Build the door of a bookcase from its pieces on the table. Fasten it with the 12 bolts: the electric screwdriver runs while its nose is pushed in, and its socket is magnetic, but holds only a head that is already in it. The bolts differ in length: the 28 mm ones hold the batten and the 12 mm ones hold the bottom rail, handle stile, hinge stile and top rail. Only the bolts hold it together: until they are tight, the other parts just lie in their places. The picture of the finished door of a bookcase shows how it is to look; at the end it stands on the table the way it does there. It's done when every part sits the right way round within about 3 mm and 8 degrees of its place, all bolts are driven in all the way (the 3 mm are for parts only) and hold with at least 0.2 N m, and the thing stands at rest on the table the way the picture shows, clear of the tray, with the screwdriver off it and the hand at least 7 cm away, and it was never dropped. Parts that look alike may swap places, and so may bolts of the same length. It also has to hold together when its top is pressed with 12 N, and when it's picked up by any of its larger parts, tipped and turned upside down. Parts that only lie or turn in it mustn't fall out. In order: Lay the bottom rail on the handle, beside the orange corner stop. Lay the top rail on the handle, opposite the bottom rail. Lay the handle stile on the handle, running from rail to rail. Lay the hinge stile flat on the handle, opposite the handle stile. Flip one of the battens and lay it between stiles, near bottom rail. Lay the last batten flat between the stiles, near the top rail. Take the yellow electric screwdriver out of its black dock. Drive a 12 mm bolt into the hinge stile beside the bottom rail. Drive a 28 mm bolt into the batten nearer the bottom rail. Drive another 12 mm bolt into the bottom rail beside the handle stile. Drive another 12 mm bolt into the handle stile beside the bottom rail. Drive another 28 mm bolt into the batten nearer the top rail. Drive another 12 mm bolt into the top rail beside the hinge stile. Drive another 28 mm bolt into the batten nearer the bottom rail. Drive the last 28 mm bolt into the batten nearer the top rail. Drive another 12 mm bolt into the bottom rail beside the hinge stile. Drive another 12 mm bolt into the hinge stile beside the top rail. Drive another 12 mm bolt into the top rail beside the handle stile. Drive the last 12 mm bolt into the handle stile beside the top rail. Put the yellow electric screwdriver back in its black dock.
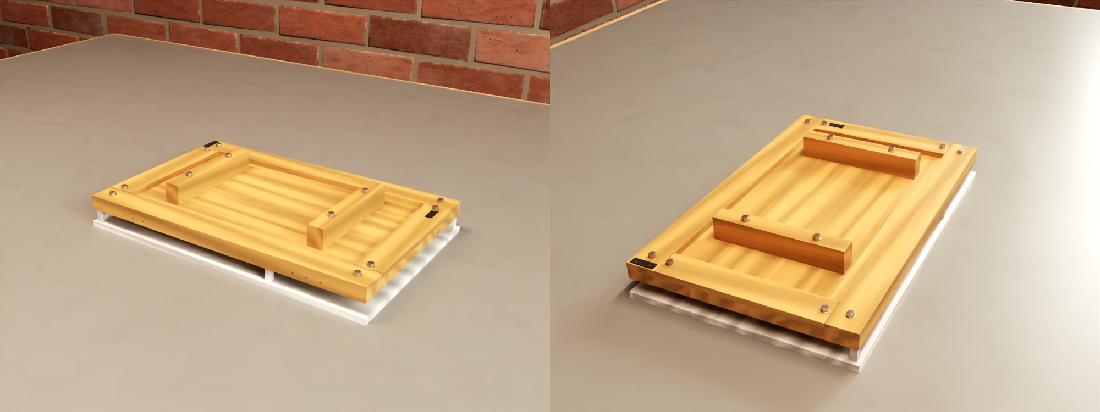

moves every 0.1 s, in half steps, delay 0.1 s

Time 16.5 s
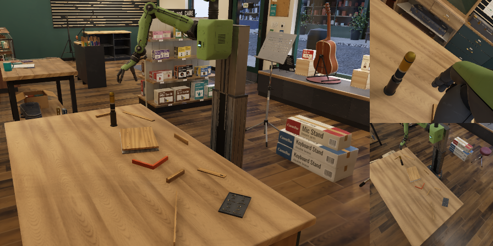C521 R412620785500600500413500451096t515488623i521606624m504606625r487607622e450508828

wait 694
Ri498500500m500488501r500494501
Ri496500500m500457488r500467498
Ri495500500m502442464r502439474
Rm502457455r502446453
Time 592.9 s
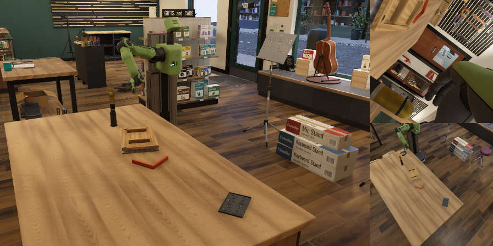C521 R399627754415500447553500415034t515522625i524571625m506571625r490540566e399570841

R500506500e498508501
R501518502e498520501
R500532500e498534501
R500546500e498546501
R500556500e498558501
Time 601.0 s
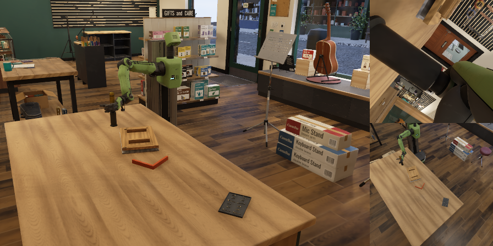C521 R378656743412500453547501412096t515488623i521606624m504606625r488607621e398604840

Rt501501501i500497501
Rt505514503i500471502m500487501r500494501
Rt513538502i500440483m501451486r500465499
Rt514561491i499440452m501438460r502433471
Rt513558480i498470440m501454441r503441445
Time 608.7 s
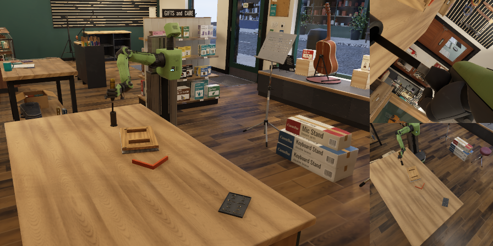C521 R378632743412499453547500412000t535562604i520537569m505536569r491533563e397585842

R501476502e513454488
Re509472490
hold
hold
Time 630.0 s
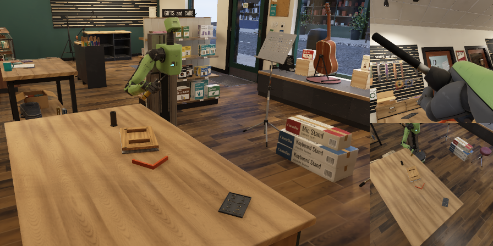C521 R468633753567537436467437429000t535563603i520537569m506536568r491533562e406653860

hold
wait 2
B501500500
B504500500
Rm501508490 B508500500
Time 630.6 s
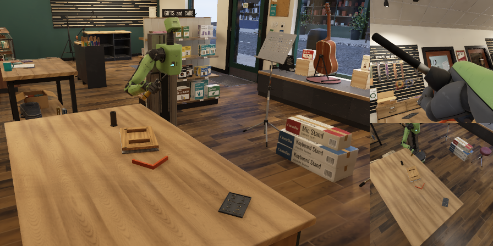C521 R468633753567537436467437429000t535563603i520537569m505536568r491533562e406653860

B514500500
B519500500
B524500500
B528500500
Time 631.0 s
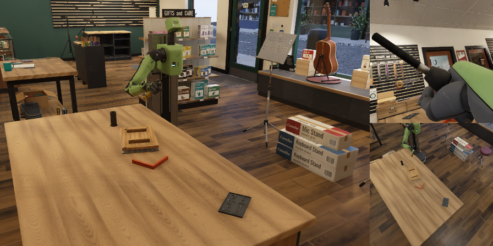C521 R470633749567537436467437429000t535563603i520537569m506536568r491533562e408653855

B533500500
B537500500
B541500500
Rm500507490 B546500500
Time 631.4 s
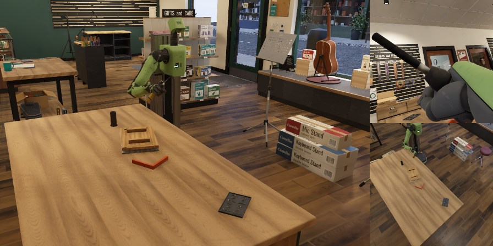C521 R477633737567537436468437429000t535563603i520537569m506536568r491533562e415653844

B550500500
B554500500
B557500500
B560500500
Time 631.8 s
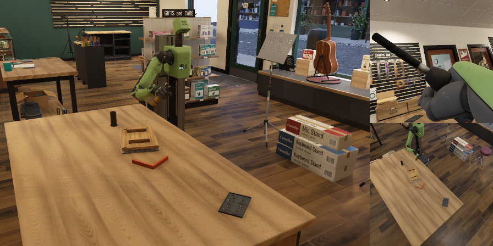C521 R487633720567537436468437429000t535563603i520537569m506536568r491533562e425653826

Rr499508492 B563500500
Ri502510488 B566500501
B569500501
B571500500
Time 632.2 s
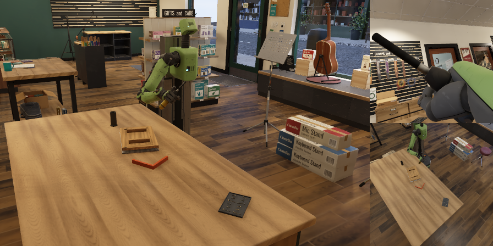C521 R500633697567537436468437429000t535563603i520537569m506536568r491533562e438653804

B573500500
Rr499509493 B575500500
B577500500
Rm499507490 B578500500
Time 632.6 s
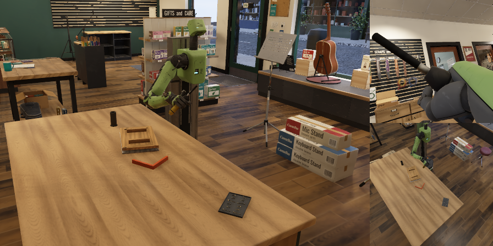C521 R515633671567537436468437429000t536563603i520537569m506536568r491533562e453653777

B578500501
R502500504i501510488 B578500501
R500498504 B579500500
B578500500
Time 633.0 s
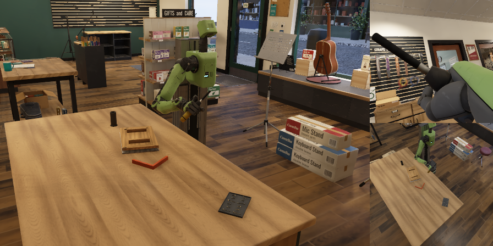C521 R532633642568537436468437429000t535563603i520537569m505536568r490533562e470654749

Rm500507490 B578500500
B577500500
B576500500
Rr500509493 B575500501
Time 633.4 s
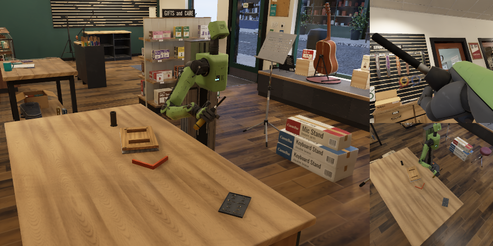C521 R548633614568537436468437429000t535563603i520537569m505536568r490533562e486653721

R502500504m501507490 B573500501
B571500500
R498498505i501510489 B568500500
B565500500
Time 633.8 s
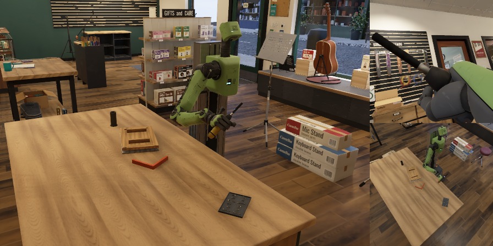C521 R564633587568537436468437429000t535563603i520537569m506536568r491533562e501654694

B562500500
R500500504 B559500500
B556500500
B553500501
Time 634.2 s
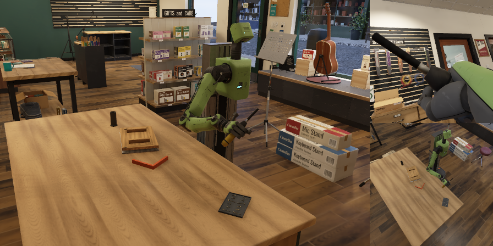C521 R577633565568537436468437429000t535563603i520537569m506536568r491533562e514653671

B549500501
Rm500507490r499509494 B545500500
B540500500
B536500500
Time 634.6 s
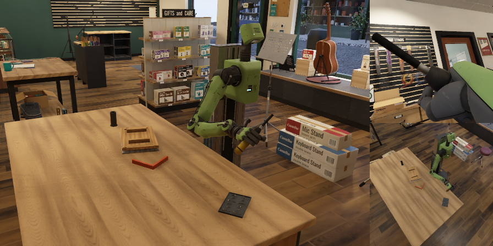C521 R587633546568537437468437429000t535563603i520537569m506536568r491533562e525653653

B531500500
B527500500
B522500500
Rr499508493 B517500500
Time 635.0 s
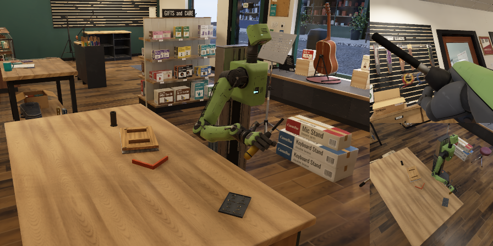C521 R594633535568537437468437429000t535563603i520537569m506536568r491533563e532653641

B512500500
B507500500
Rm499507490
hold
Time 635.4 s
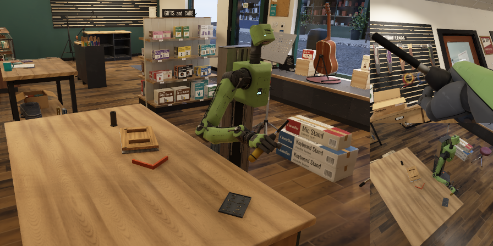C521 R597633530568537437468437429000t535563603i520537569m506536568r491533562e534653636

hold
Ri502510488
Rm500507490
hold
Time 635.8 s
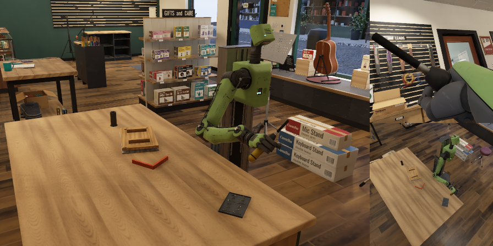C521 R597633530568537437468437429000t535563603i520537569m505536568r491533562e534653636

hold
hold
hold
Rm501507490
R501498502r499508493
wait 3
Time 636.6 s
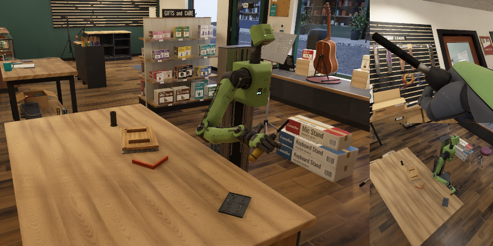C521 R597633530568537436468437429000t535563603i520537569m506536568r490533562e535654636

hold
Ri501510488
hold
Rm500507490
hold
hold
Rr500509493
hold
hold
hold
hold
hold
Rm499507490
hold
hold
hold
hold
Rm500507490
hold
Rr499508493
hold
hold
Rm501507490
hold
hold
Ri501510489
hold
hold
hold
hold
Rm500507490
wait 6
Rr499509493
hold
hold
Rm499507490
hold
hold
Ri502510488
Rm500507490
hold
hold
hold
Rm501507490
hold
hold
